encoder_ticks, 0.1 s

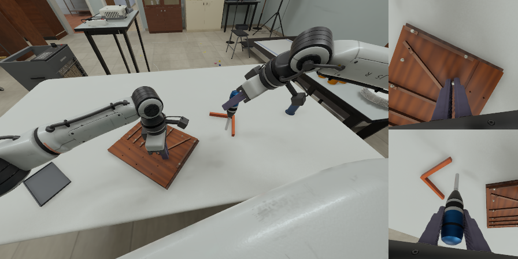R joints 101 81 -92 130 -100 67 -147, 460 -285 182, 51 18 -84, -33 95 0, 37. L joints 75 12 -83 94 75 -95 154, 418 -5 37, 0 0 -100, -96 28 0, 6. Torso joints 290. Base. Head -20 50. Camera 143 -26 494, 60 -22 -77, -34 -94 0
3196,2968,1001,3527,907,2816,377,37,2900,2184,1103,3113,2904,971,3802,6,290,0,0,2048,1821,2618

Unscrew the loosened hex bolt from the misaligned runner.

3197,2969,1002,3527,908,2817,376,27,2889,2185,1113,3119,2891,967,3914,21,290,0,0,2048,1821,2618
